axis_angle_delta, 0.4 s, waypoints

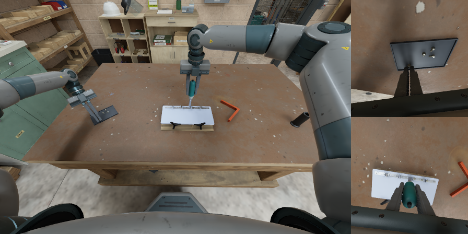R 650 -75 167, 0 0 -100, 1 -100 0, 32. L 568 470 21, -38 -37 -85, 70 -71 0, 5. Base. Camera 132 3 577, 64 1 -77, 2 -100 0

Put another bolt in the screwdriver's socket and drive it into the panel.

right position: 0.0 0.0 -0.5; rotation: 0.88 0.48 -0.01 0.3; gripper: 0.0
left position: 0.1 0.1 -0.1; rotation: -0.64 0.76 -0.09 0.1; gripper: 0.7
base: 0.0 0.0 0.0
